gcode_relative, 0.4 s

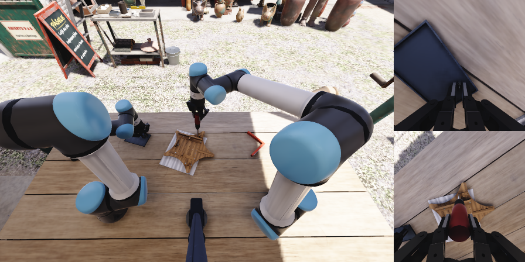R 484 -9 212, -2 0 -100, -57 -82 1, 34. L 481 342 29, 5 -8 -100, 61 -79 9, 10. Camera -87 -1 855, 59 0 -81, -1 -100 0

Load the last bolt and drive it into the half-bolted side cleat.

T1 G91 G1 X0.0 Y0.1 Z0.0 A0.0 B0.0 C0.0 S0.0
T2 G91 G1 X-1.7 Y-3.8 Z-1.4 A3.7 B2.9 C0.1 S10.0
